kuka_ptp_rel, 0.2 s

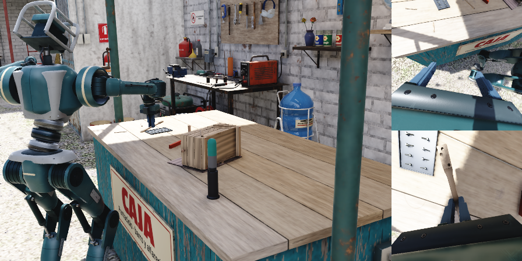R joints 80 35 -89 74 -100 80 50, 571 -226 80, 7 -2 -100, -19 -98 0, 11. L joints 90 81 -75 112 -60 78 -42, 405 282 283, 15 -56 -82, -96 -27 0, 93. Torso joints 357. Base. Camera -1477 -1221 599, 91 33 -24, 33 -94 -3

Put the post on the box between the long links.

R: PTP_REL {A1 0.67, A2 0.80, A3 -0.07, A4 3.59, A5 -0.64, A6 -0.30, A7 -4.63}
R: GRIP(0.0)
L: PTP_REL {A1 -1.25, A2 0.12, A3 0.16, A4 -0.33, A5 2.71, A6 -3.27, A7 -2.36}
L: GRIP(90.3)
